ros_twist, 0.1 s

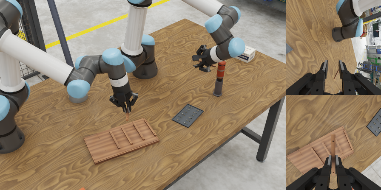R 391 33 158, 8 12 -99, 67 72 15, 8. L 419 453 230, -76 4 -64, -60 33 73, 28. Camera 1312 -627 1140, -60 49 -63, 65 76 -2

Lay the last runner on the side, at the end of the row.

right_twist: {linear: {x: -0.010, y: -0.216, z: -0.084}, angular: {x: -0.20, y: 0.03, z: 0.61}}
right_gripper: {position: 0.000}
left_twist: {linear: {x: -0.090, y: 0.202, z: -0.002}, angular: {x: -0.30, y: -0.45, z: -0.56}}
left_gripper: {position: 0.028}
